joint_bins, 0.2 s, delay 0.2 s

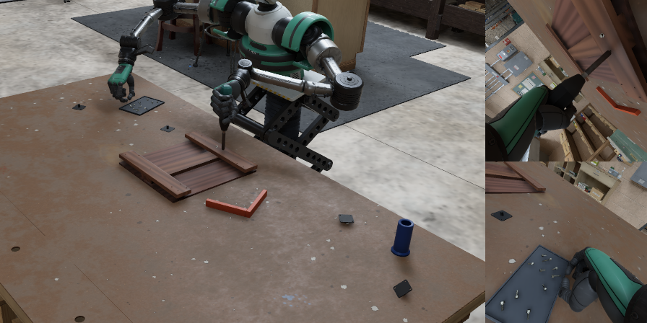R joints 94 72 -91 108 84 -42 20, 551 -230 773, -9 21 -97, 94 35 -1, 0, tips 18 36 106, 18 58 108, 7 43 74, -10 40 66, -21 39 60. L joints 67 69 -57 130 3 -88 -13, 561 358 933, 40 91 -14, -87 42 25, 0, tips 37 -65 102, 20 -35 73, 5 -33 72, -9 -28 69, -21 -27 68. Torso joints 139. Base. Camera 1719 1680 1714, -60 -65 -47, -75 65 5

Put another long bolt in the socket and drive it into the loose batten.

126 126 128 127 130 130 122 2 128 128 128 128 128 128 128 128 128 128 128 128 128 128 128 128 128 128 128 128 128 128 0 128 128 128 128 128 128 128 128 128 128 128 128 128 128 128 128 128 128 128
